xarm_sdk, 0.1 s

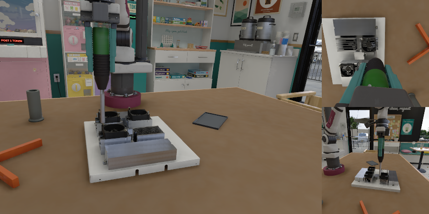R 415 -171 224, 1 -1 -100, -20 -98 0, 37. Camera 949 -277 298, -85 43 -30, 43 90 5
arm.set_servo_cartesian([415.4, -171.0, 223.6, 179.8, -0.6, -11.5])
arm.set_gripper_position(396)

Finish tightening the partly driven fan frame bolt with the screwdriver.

arm.set_servo_cartesian([415.0, -170.7, 219.5, 179.9, -0.3, -11.4])
arm.set_gripper_position(290)
